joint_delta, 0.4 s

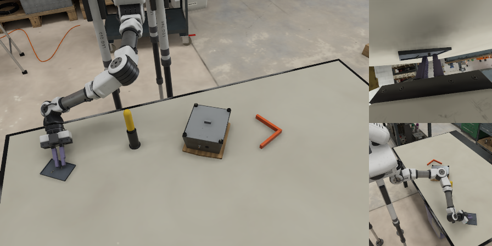R joints 11 84 117 95 152 89 -121, 699 -421 23, 84 -3 -54, 4 100 0, 13. Torso joints 639. Base. Camera 1525 -130 954, -67 18 -72, 30 95 -4

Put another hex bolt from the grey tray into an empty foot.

R502494504495504497498500 B500500500
